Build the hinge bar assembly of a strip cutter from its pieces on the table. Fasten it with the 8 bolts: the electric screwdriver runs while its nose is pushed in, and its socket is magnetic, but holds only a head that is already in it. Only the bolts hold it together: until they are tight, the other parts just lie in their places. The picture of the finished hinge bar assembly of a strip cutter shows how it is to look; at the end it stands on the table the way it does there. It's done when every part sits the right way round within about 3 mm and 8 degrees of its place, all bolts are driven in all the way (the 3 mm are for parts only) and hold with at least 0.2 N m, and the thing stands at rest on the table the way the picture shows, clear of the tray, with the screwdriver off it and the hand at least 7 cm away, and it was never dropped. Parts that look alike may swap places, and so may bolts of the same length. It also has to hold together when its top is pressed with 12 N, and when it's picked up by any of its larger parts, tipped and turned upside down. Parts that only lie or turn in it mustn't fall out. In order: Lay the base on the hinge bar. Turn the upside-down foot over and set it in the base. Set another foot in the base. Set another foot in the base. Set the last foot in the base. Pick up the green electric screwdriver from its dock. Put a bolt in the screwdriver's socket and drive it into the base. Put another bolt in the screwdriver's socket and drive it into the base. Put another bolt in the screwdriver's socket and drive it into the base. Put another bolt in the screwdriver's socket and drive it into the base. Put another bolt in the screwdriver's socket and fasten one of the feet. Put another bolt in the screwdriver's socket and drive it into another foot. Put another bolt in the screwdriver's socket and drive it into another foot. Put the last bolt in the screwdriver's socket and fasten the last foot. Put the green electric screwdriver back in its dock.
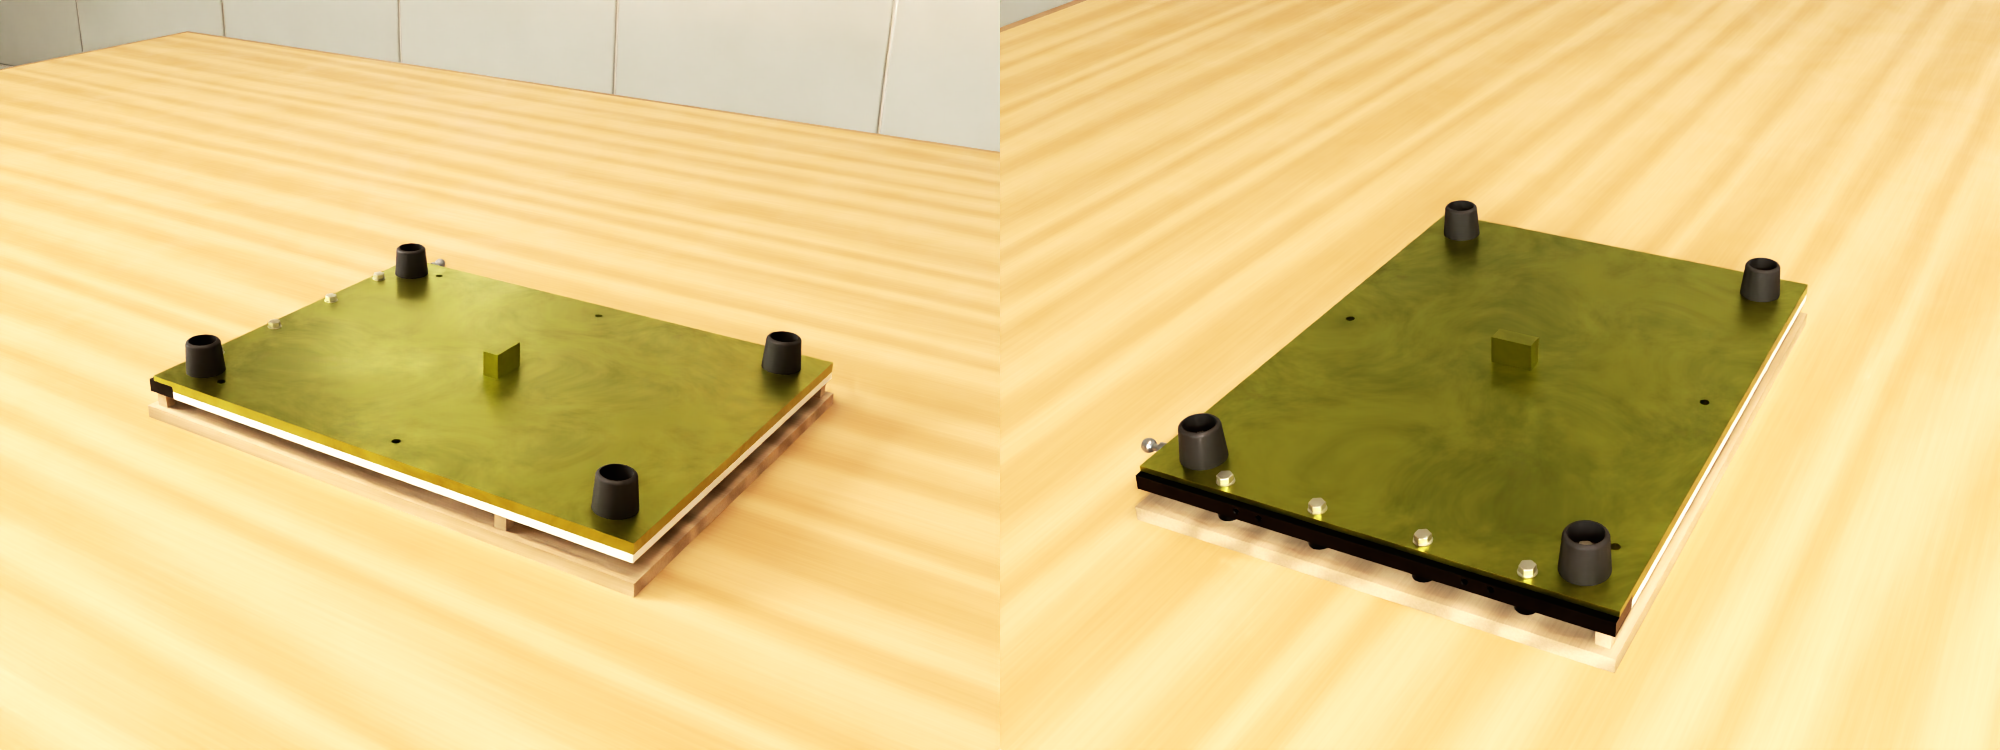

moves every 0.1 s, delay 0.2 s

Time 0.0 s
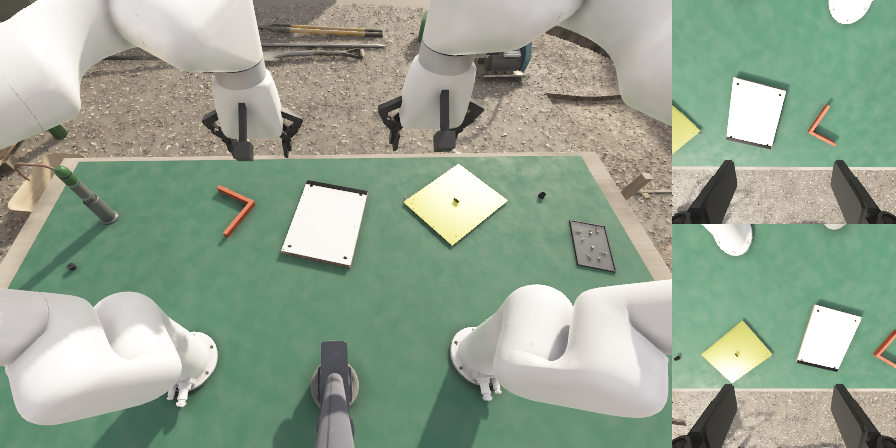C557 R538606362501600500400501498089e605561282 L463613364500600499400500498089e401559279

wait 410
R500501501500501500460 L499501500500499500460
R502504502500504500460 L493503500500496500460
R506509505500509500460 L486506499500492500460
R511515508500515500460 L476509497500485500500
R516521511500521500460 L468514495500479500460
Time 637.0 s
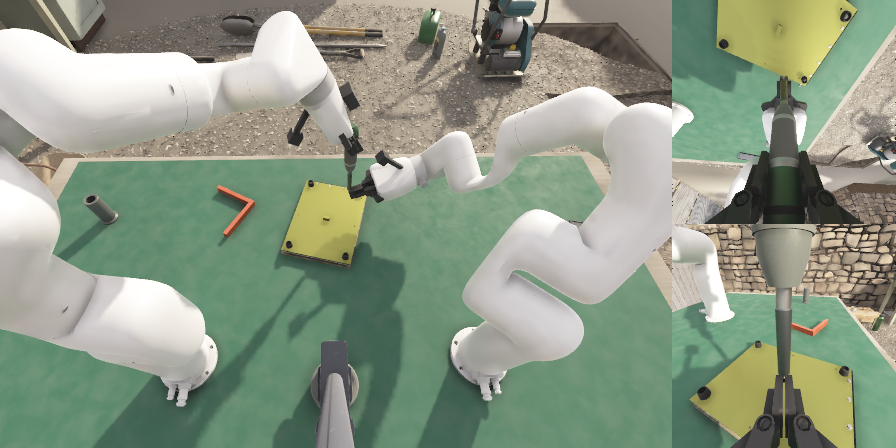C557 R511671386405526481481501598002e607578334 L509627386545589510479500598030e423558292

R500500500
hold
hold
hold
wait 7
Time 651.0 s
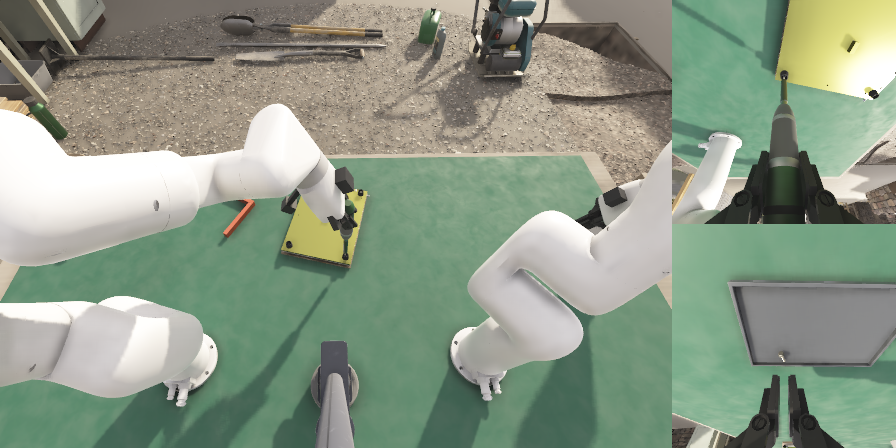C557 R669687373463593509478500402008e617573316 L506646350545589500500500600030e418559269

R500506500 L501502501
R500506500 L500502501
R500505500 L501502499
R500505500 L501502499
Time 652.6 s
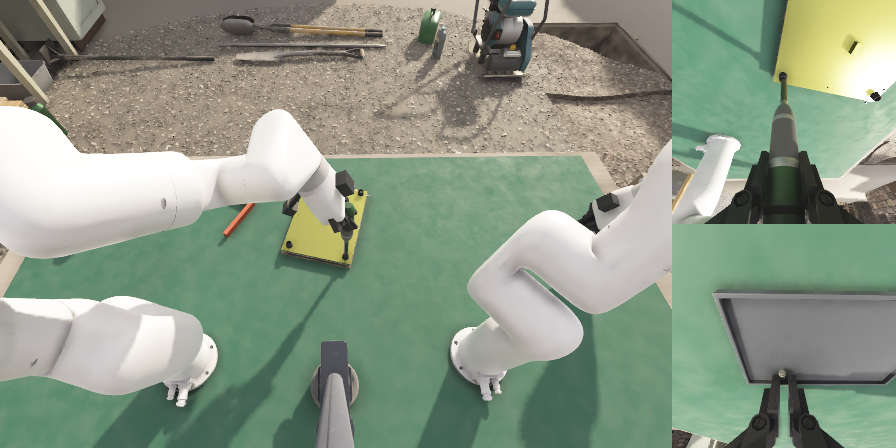C557 R668693373463593509478500402008e619575318 L507648350546589500500500600030e419559271

hold
hold
hold
hold
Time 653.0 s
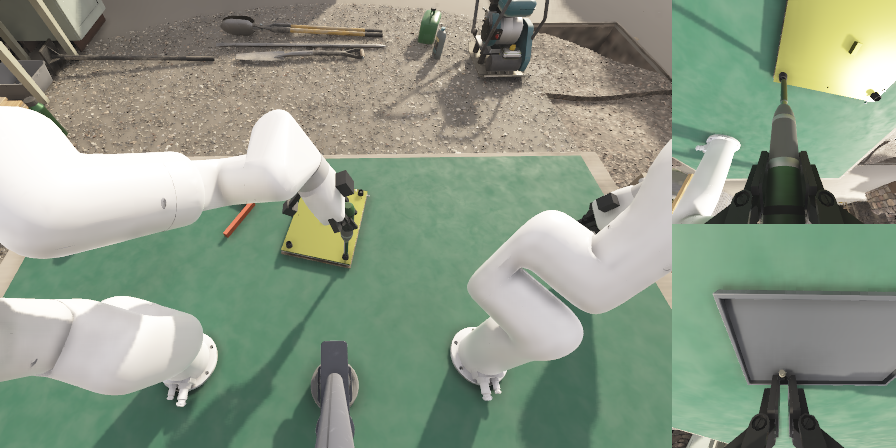C557 R668693373463593509478500402008e619575318 L507648350546589500500500600030e419559271

hold
hold
hold
hold
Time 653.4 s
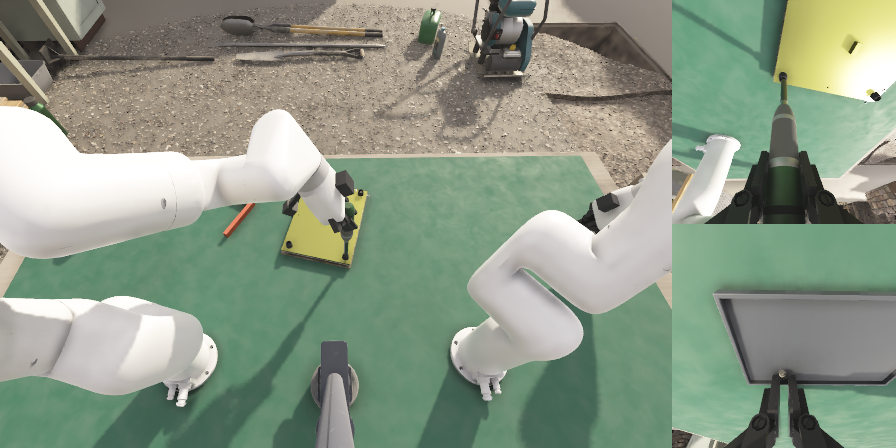C557 R668693373463593509478500402008e619575318 L507648350546589500500500600030e419559271

hold
hold
hold
hold
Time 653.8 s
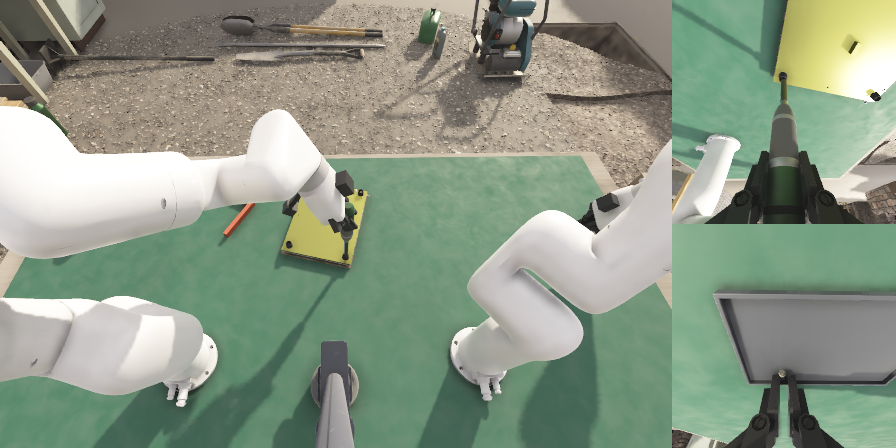C557 R668693373463593509478500402008e619575318 L507648350546589500500500600030e419559271

hold
hold
hold
hold
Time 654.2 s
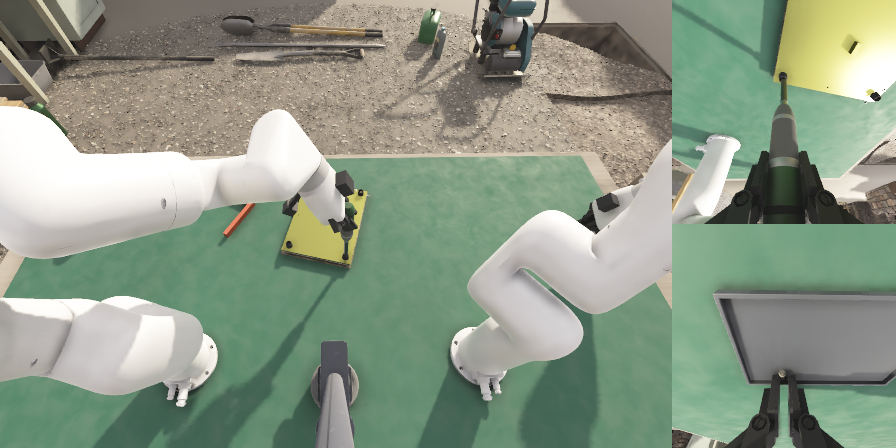C557 R668693373463593509478500402008e619575318 L507648350546589500500500600030e419559271

hold
hold
hold
hold
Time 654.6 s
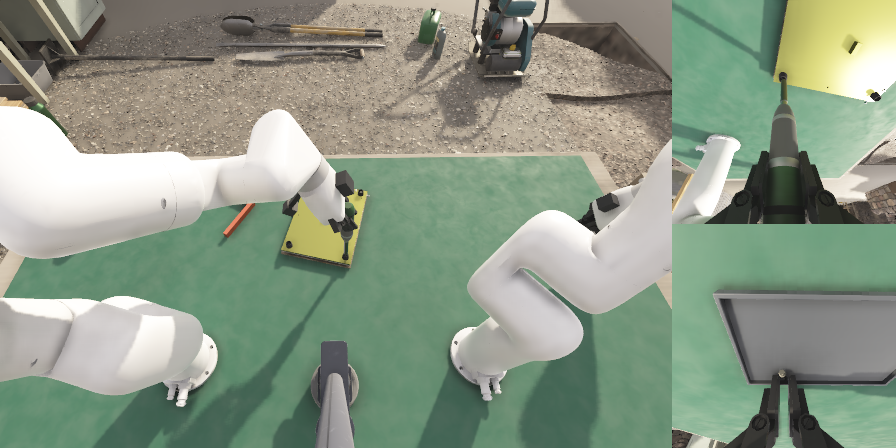C557 R668693373463593509478500402008e619575318 L507648350546589500500500600030e419559271

hold
hold
hold
hold
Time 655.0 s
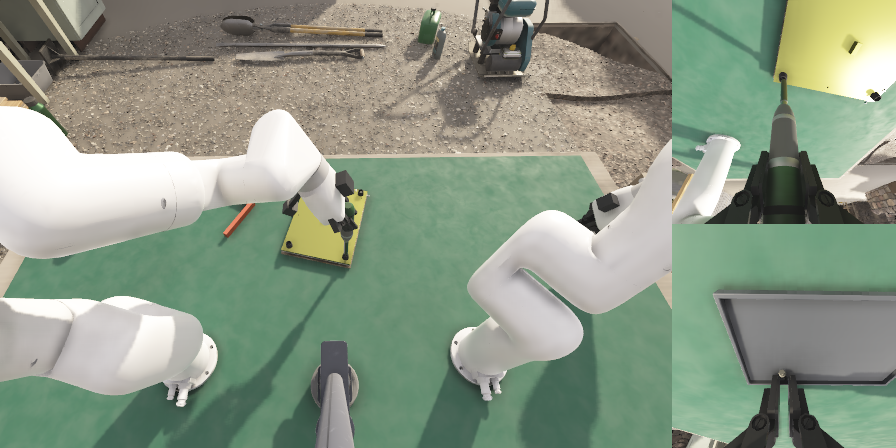C557 R668693373463593509478500402008e619575318 L507648350546589500500500600030e419559271

hold
hold
hold
hold
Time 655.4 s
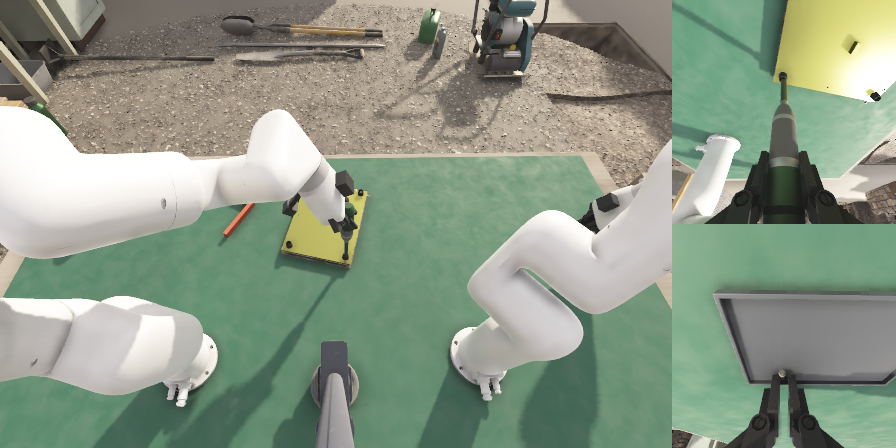C557 R668693373463593509478500402008e619575318 L507648350546589500500500600030e419559271

hold
hold
hold
hold
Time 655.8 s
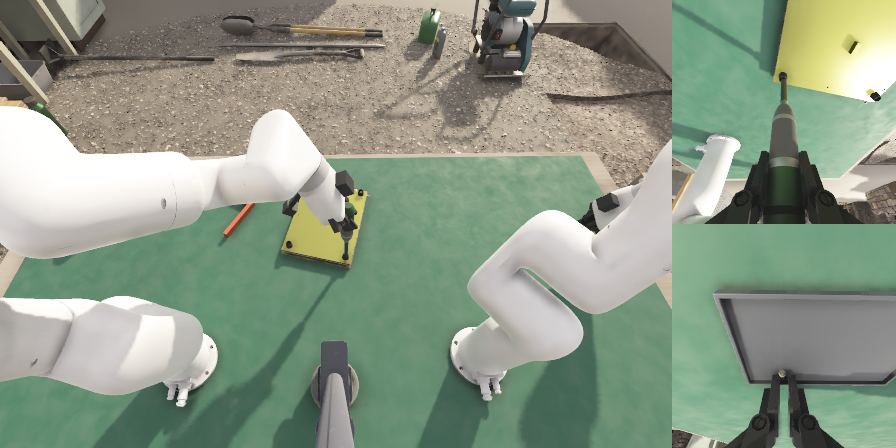C557 R668693373463593509478500402008e619575318 L507648350546589500500500600030e419559271

hold
hold
hold
hold
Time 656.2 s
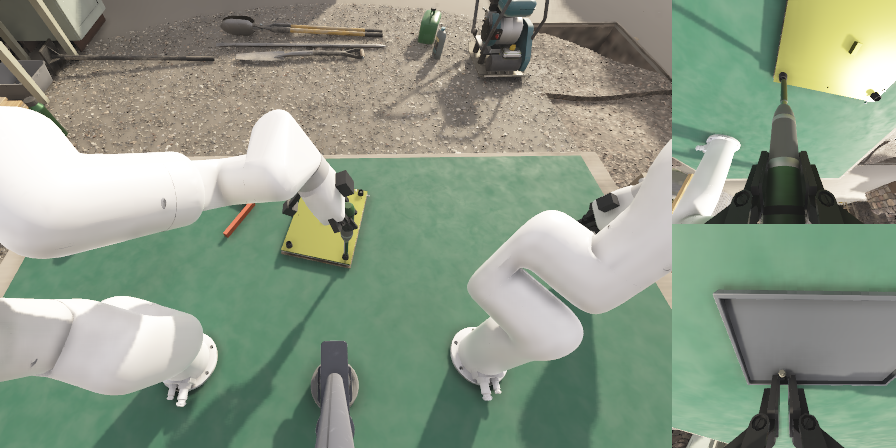C557 R668693373463593509478500402008e619575318 L507648350546589500500500600030e419559271

hold
hold
hold
hold
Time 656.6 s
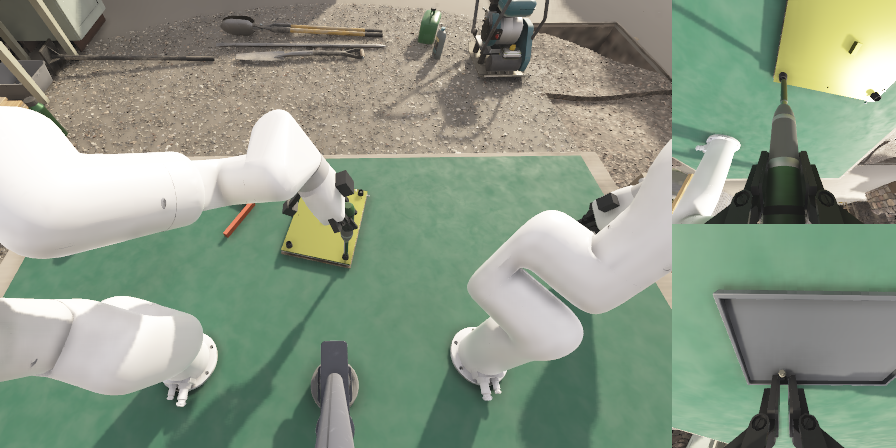C557 R668693373463593509478500402008e619575318 L507648350546589500500500600030e419559271

hold
hold
hold
hold
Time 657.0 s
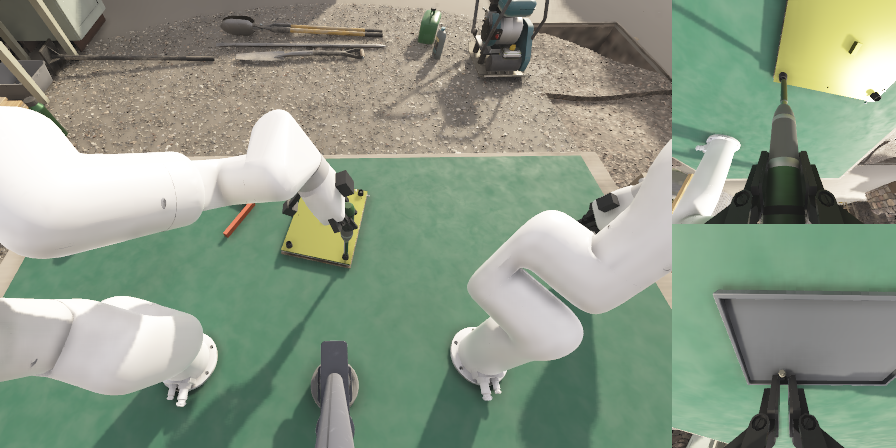C557 R668693373463593509478500402008e619575318 L507648350546589500500500600030e419559271

hold
hold
hold
hold
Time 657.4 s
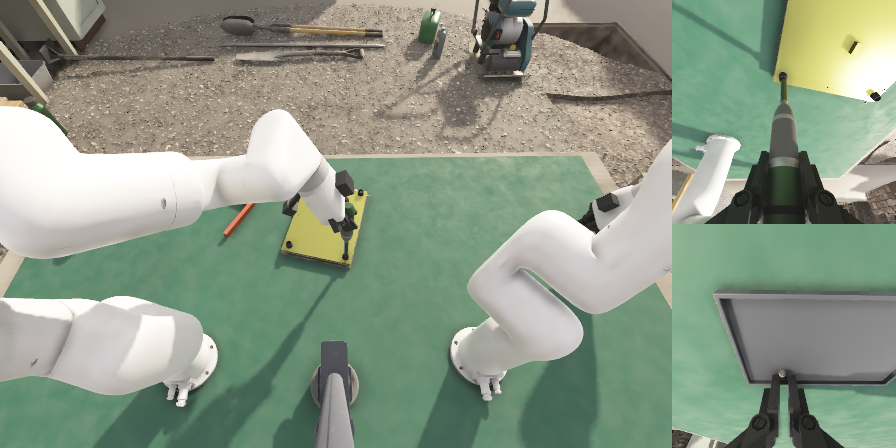C557 R668693373463593509478500402008e619575318 L507648350546589500500500600030e419559271

hold
hold
hold
hold
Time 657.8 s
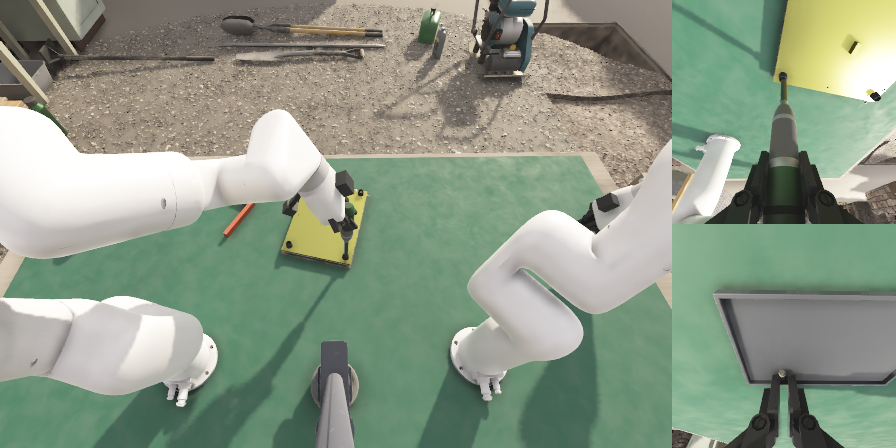C557 R668693373463593509478500402008e619575318 L507648350546589500500500600030e419559271

hold
hold
hold
hold
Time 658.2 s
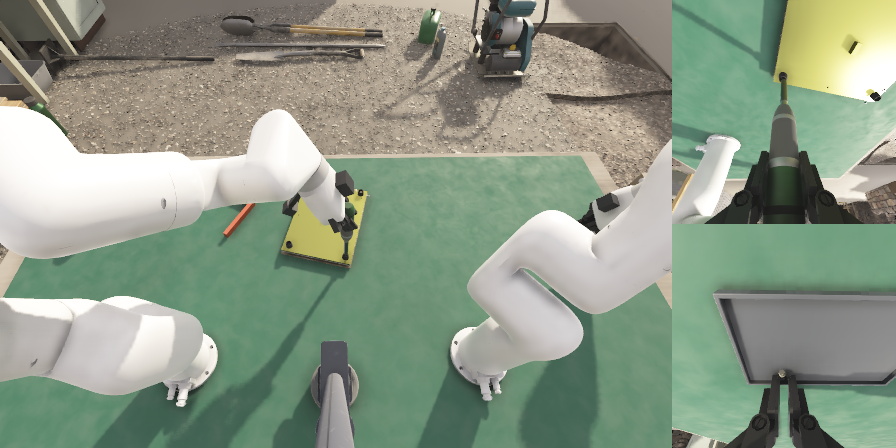C557 R668693373463593509478500402008e619575318 L507648350546589500500500600030e419559271

hold
hold
hold
hold
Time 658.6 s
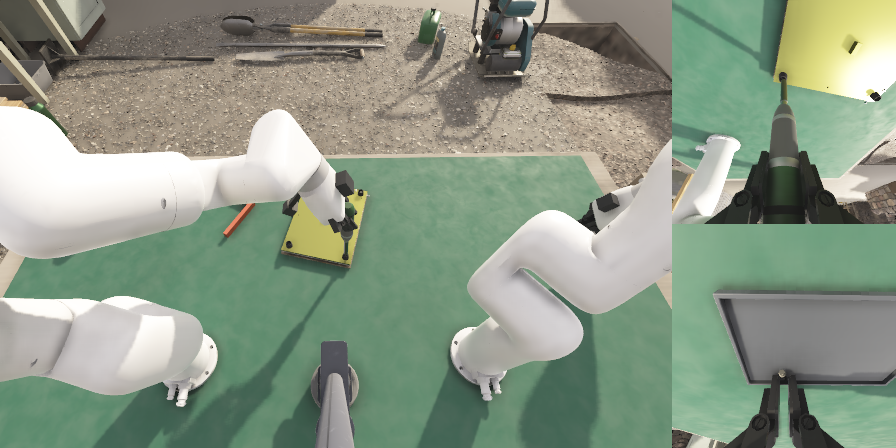C557 R668693373463593509478500402008e619575318 L507648350546589500500500600030e419559271

R500501500500501500495
L500501500
R500501500500500500500 L500499500
L500498500
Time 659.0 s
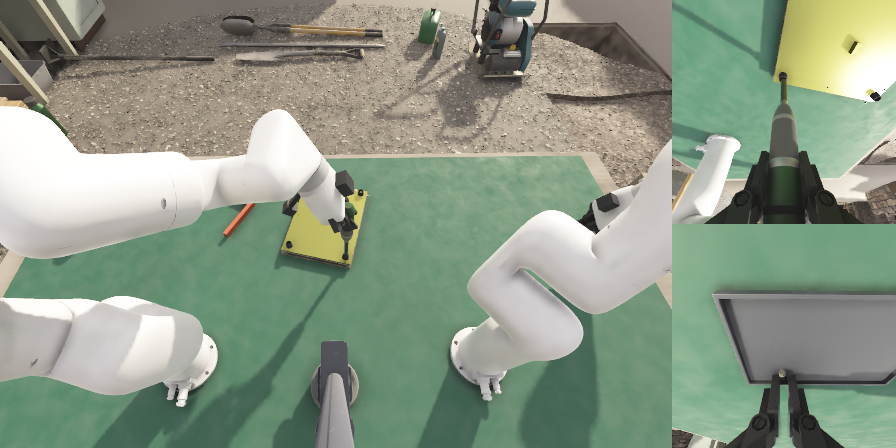C557 R668693373463593509477500403007e619575318 L507648350546589500500500600030e419559271

L500497500
L500497500
L500499499
L500501499
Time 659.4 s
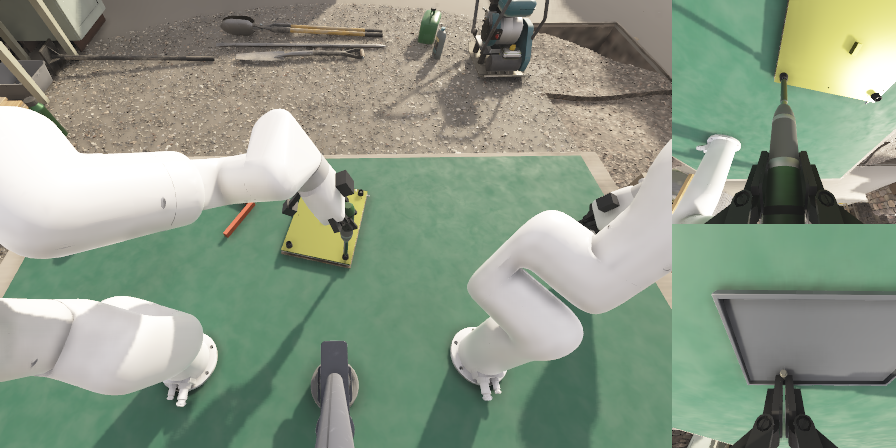C557 R668693373463593509478500403002e619575318 L506648350545589500500500600030e419559271

R500500500
R500497500 L500500501
R500494500 L500501501
R501488501
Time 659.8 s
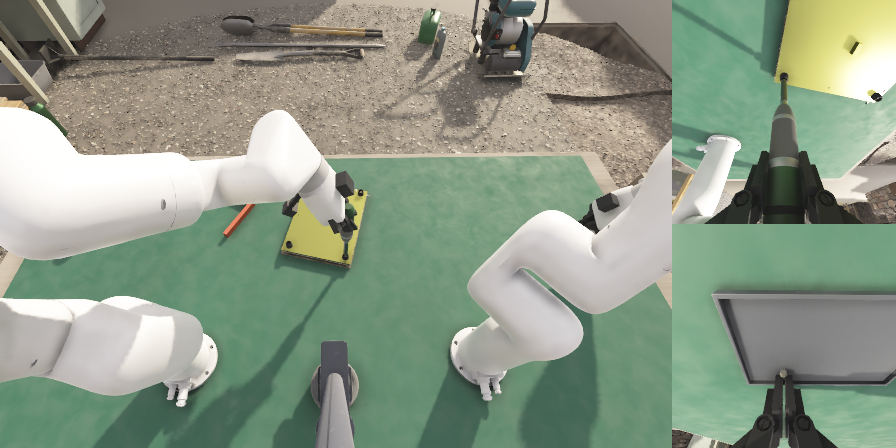C557 R668693373463593509478500403002e619575318 L506649350545589500500500600030e419559271

R500485500 L500500500
R500484500
R500485500
R500488501
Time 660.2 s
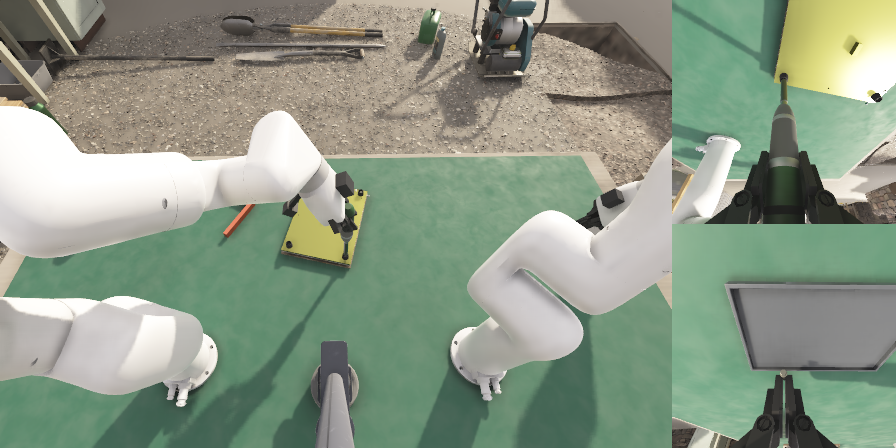C557 R668687373464593509478501403002e617572317 L507649350545589500500500600030e419559271

R501490501
hold
hold
R500500500
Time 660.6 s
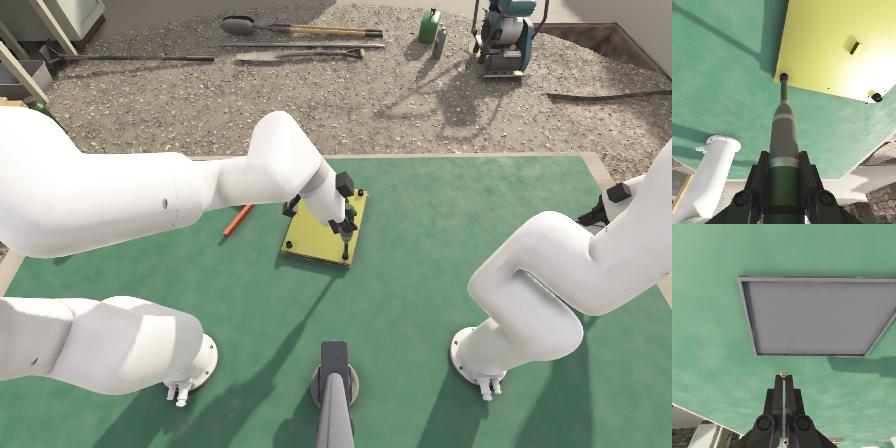C557 R668684373463593509478500403002e616571316 L507649350545589500500500600030e419559271

hold
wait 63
L500500500
L499501500
L499502500
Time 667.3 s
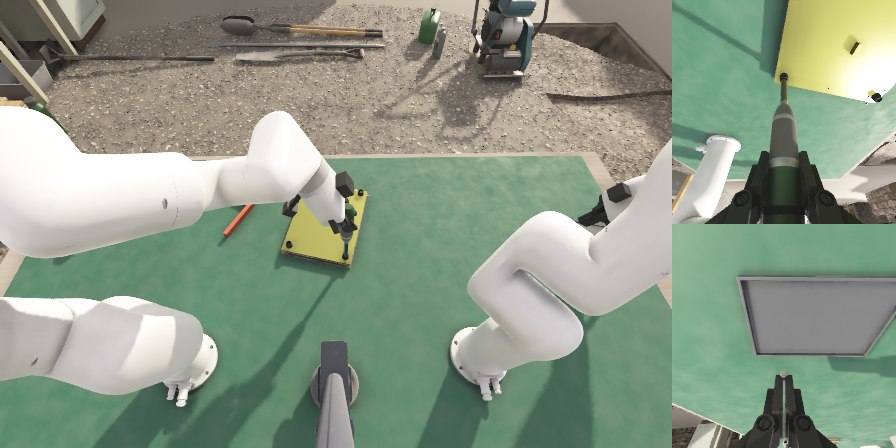C557 R668684373463593509478500403002e616571316 L507649350545589500500500600030e419559271

L500502500
L501501500
L501502500
hold
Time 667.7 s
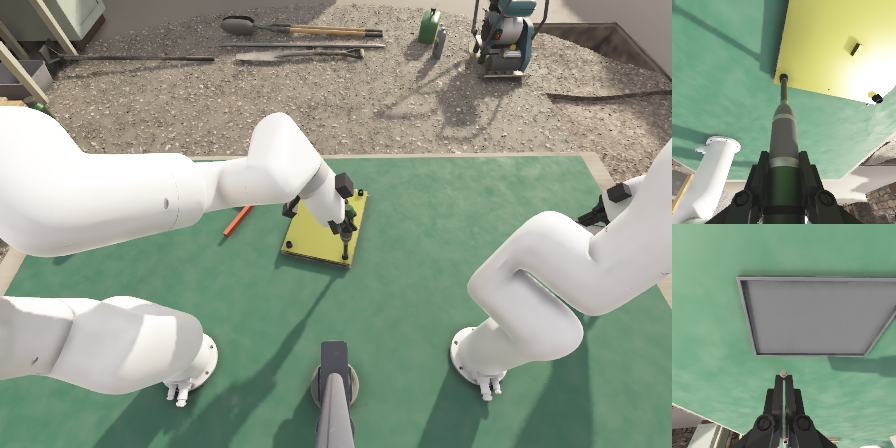C557 R668684373463593509478500403002e616571316 L506650350545589500500500600030e419558272

L499501500
L499501501
L499501502
L499502500
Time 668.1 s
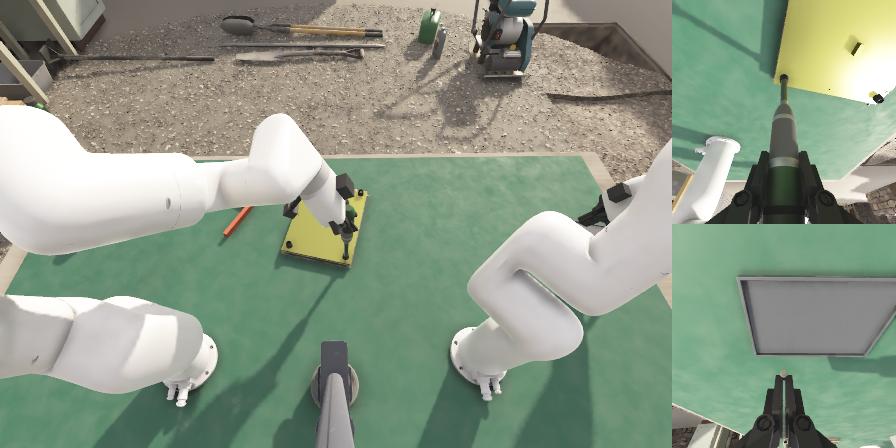C557 R668684373463593509478500403002e616571316 L507650350546589500500500600030e419558272

L498502498
L500501497
L502501498
L502501500
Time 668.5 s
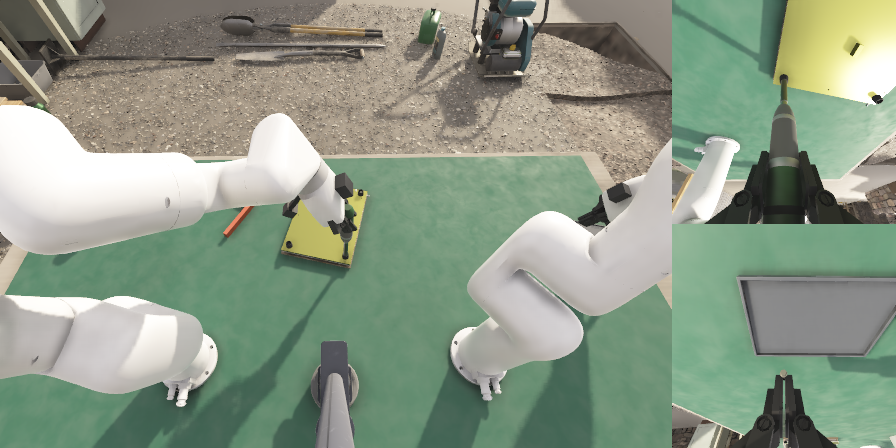C557 R668684373463593509478500403002e616571316 L506650350546589501500499600030e419558272

L500501503
L499501502
L499501500
L500501498
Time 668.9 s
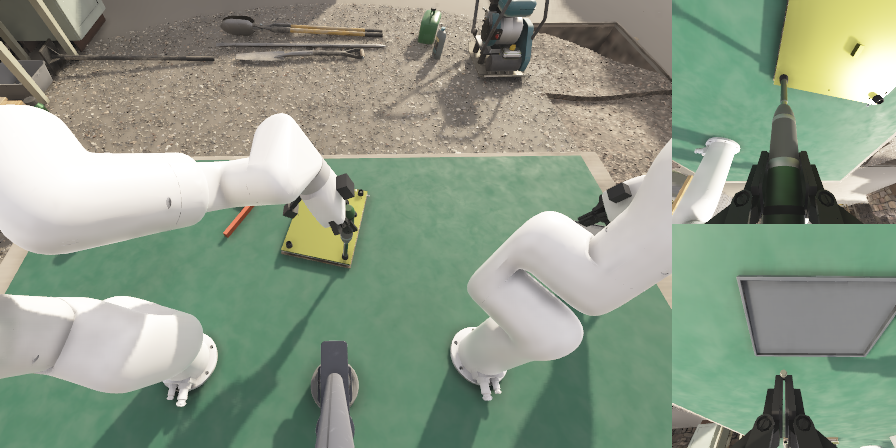C557 R668684373463593509478500403002e616571316 L507651350545589500500500600030e419558273

L500502498
L500503499
L499505499
L499505499
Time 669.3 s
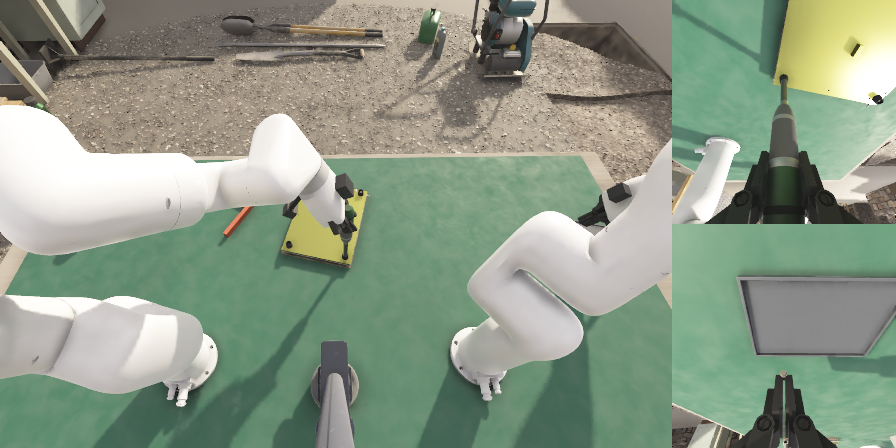C557 R668684373463593509478500403002e616571316 L506651350545589500500500600030e419558272

L499505499
hold
hold
hold
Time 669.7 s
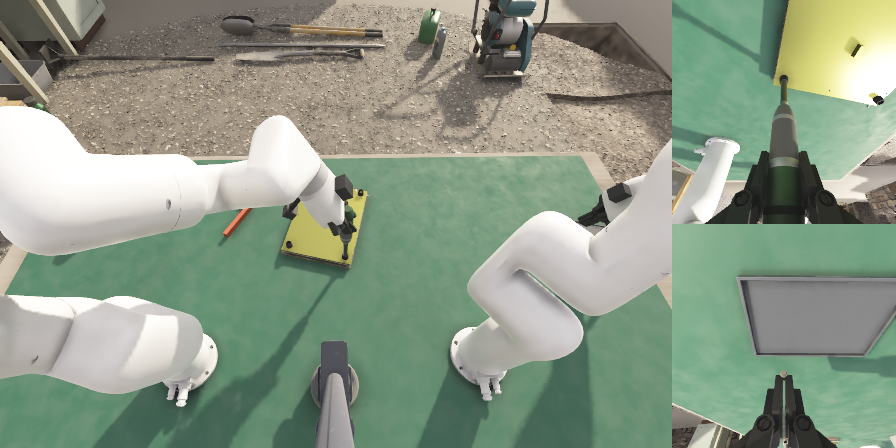C557 R668684373463593509478500403002e616571316 L506651350546589500500500600030e419558272

hold
hold
hold
hold
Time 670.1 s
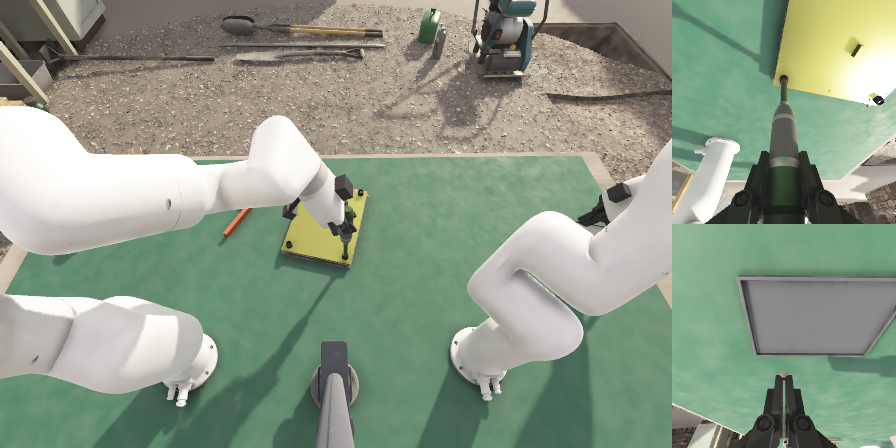C557 R668684373463593509478500403002e616571316 L506651350546589500500500600030e419558272

hold
hold
hold
hold
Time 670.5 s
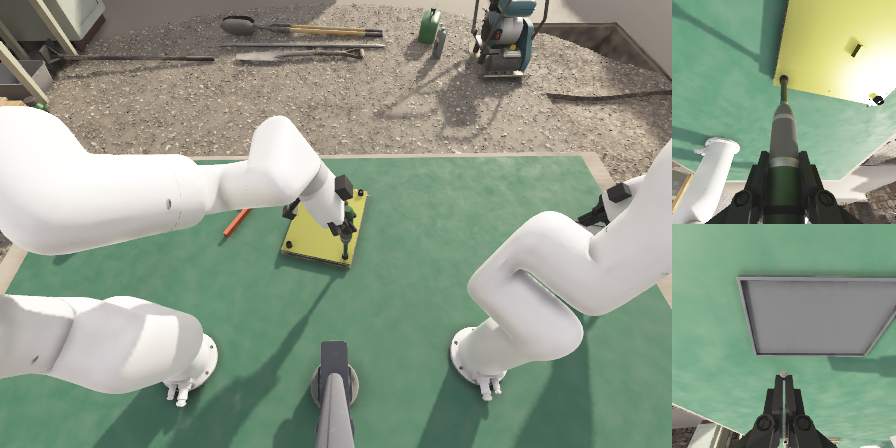C557 R668684373463593509478500403002e616571316 L506651350546589500500500600030e419558272

hold
hold
hold
L500504498
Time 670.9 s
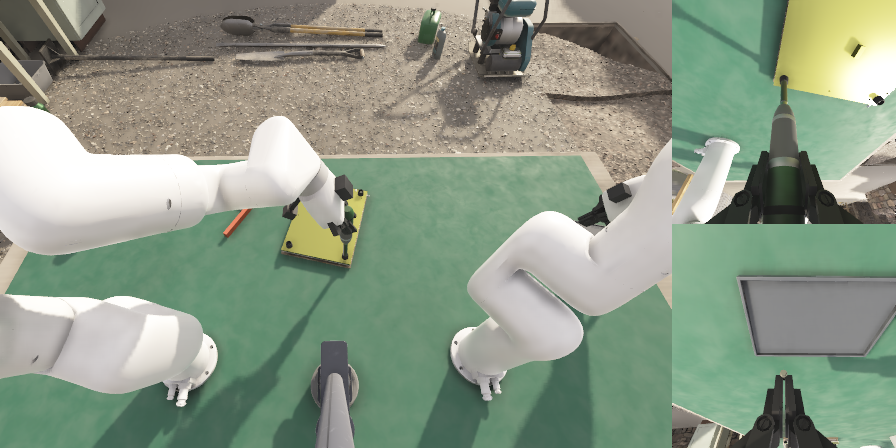C557 R668684373463593509478500403002e616571316 L506651350546589500500500600030e419558272

hold
L499505498
hold
hold
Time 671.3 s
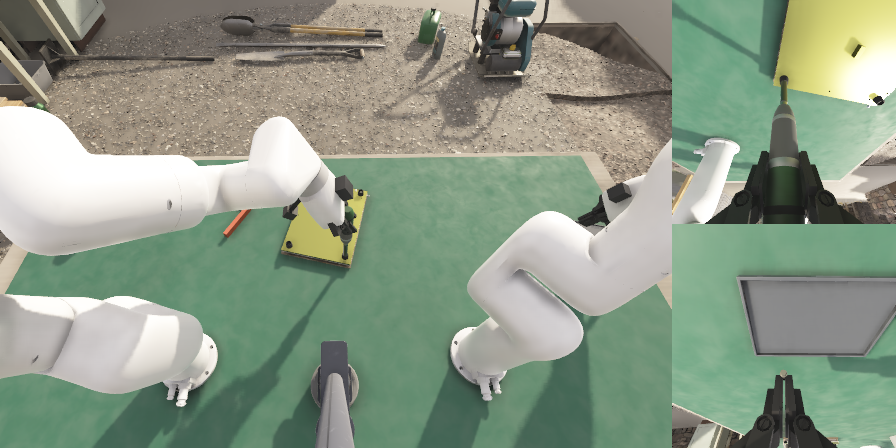C557 R668684373463593509478500403002e616571316 L506652350545589501500499600030e419558272

hold
L499505499
hold
hold
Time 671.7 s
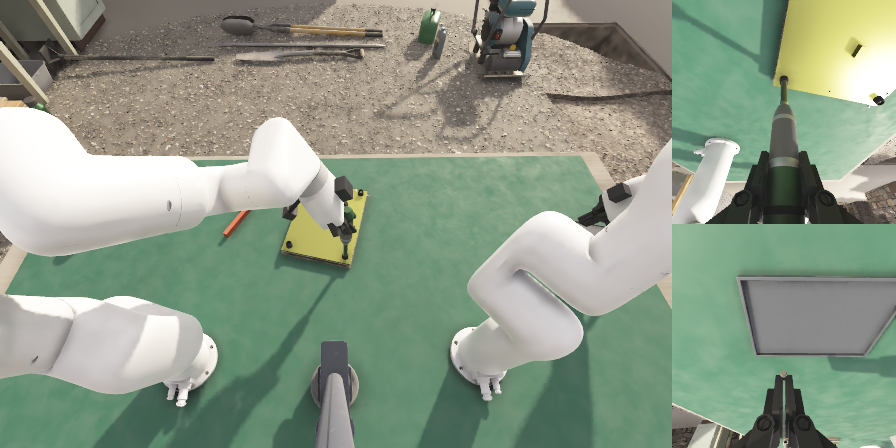C557 R668684373463593509478500403002e616571316 L506652350546589501500499600030e419558272

hold
hold
L499505499
hold
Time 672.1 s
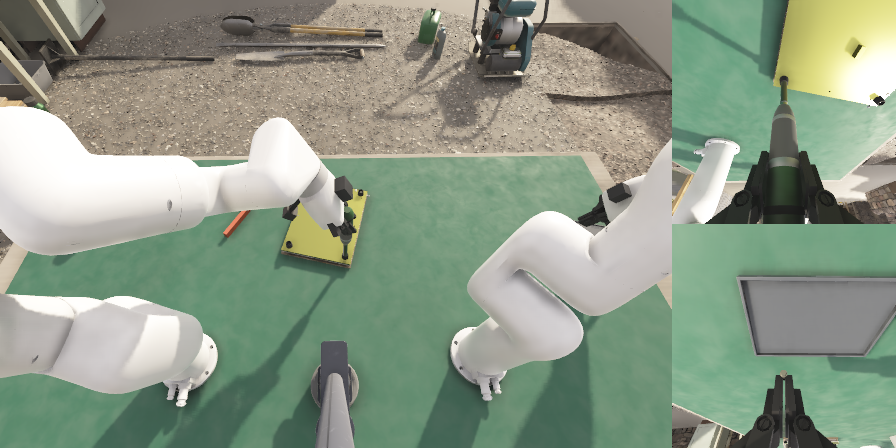C557 R668684373463593509478500403002e616571316 L506652350546589501500499600030e419558272

hold
hold
hold
L498505498
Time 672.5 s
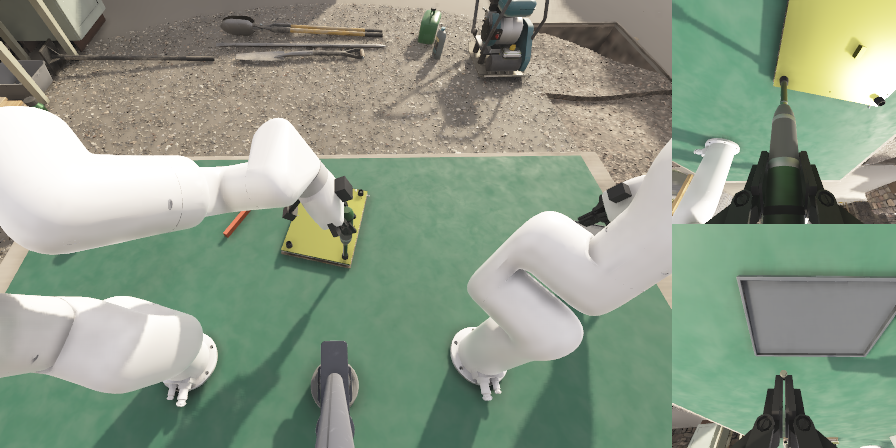C557 R668684373463593509478500403002e616571316 L506652350546589500500499600030e419558273

hold
hold
hold
hold
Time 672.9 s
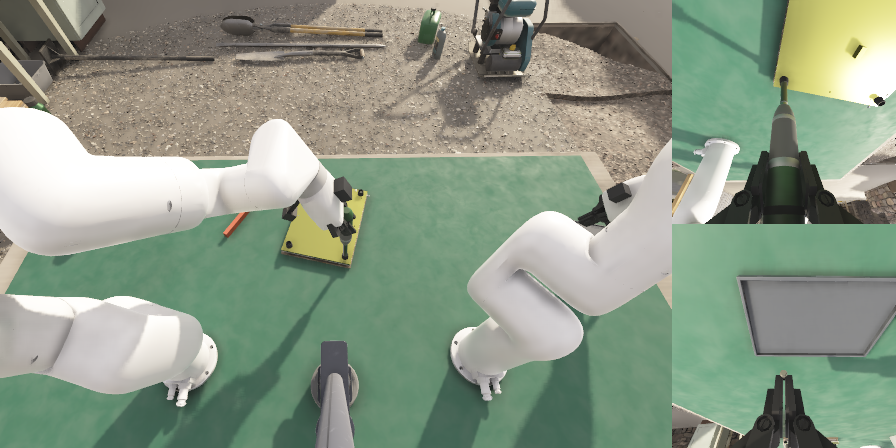C557 R668684373463593509478500403002e616571316 L506652350546589501500499600030e419558272

L499504499
hold
L500503499
L500504498
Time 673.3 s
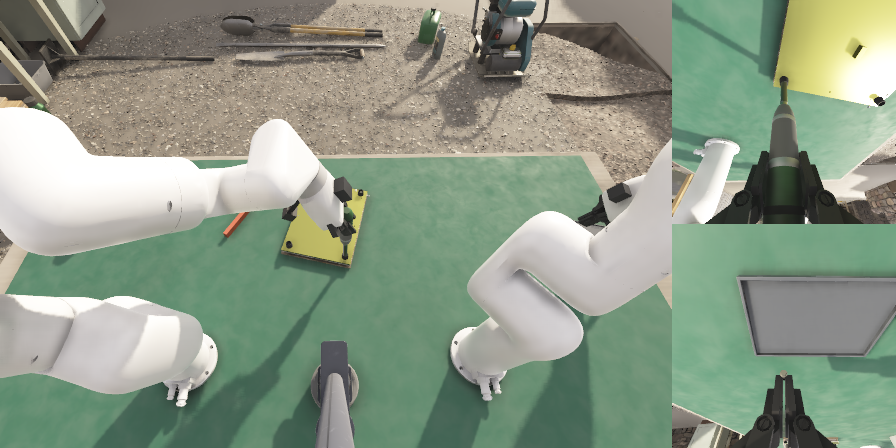C557 R668684373463593509478500403002e616571316 L506652350546589501500499600030e419558272

hold
hold
L499505498
hold
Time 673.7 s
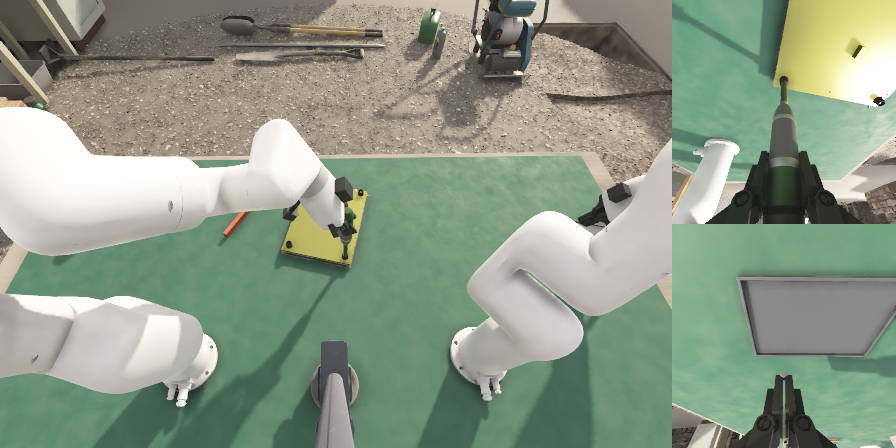C557 R668684373463593509478500403002e616571316 L506652350546589501500499600030e419558273

hold
hold
L498505499
hold
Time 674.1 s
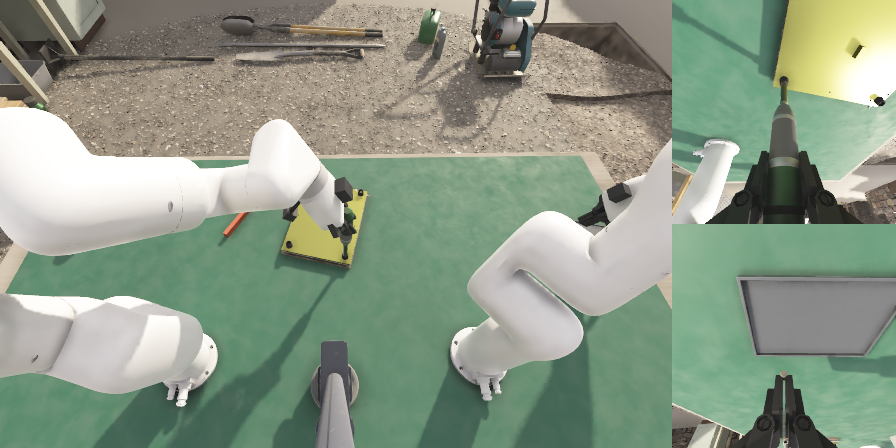C557 R668684373463593509478500403002e616571316 L506652350546589501500499600030e419558273

hold
L499505498
hold
hold
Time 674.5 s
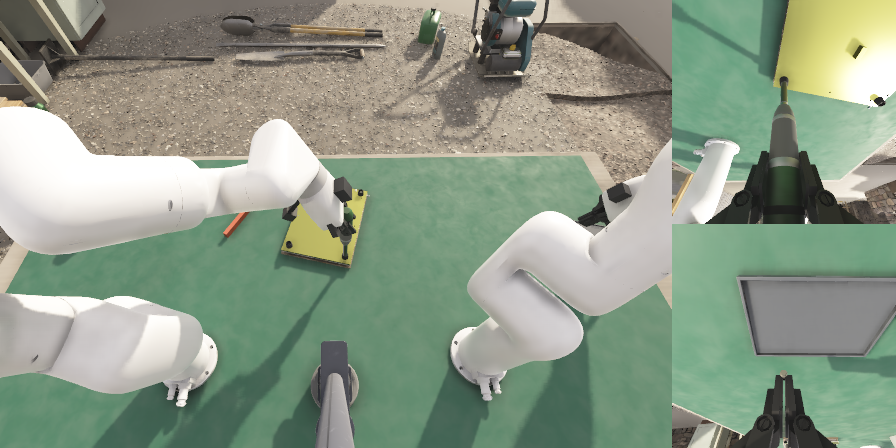C557 R668684373463593509478500403002e616571316 L506653350546589501500499600030e419558273

hold
hold
hold
hold
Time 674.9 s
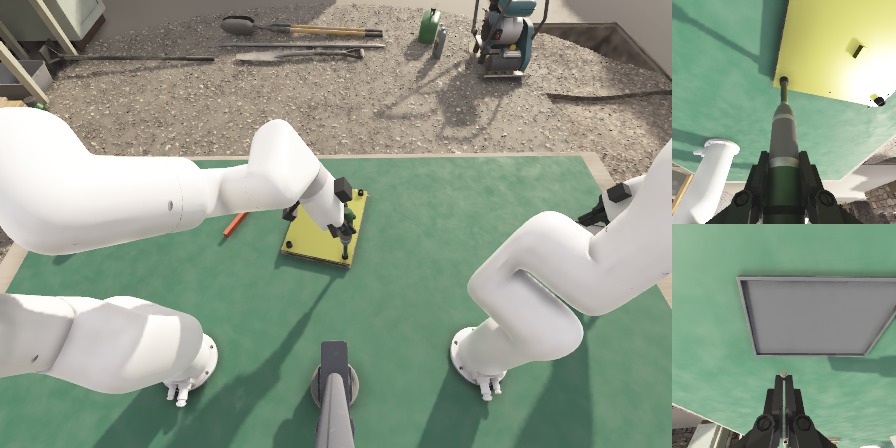C557 R668684373463593509478500403002e616571316 L506653350546589501500499600030e419558273

hold
hold
hold
hold
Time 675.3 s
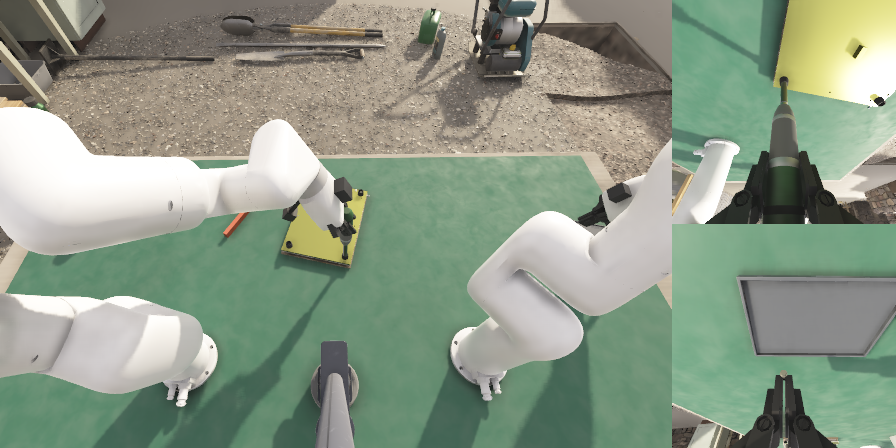C557 R668684373463593509478500403002e616571316 L506653350546589501500499600030e419558273

L499504498499499501500
L499503498499498501500
L500501499499497501500
L500501499499496500500
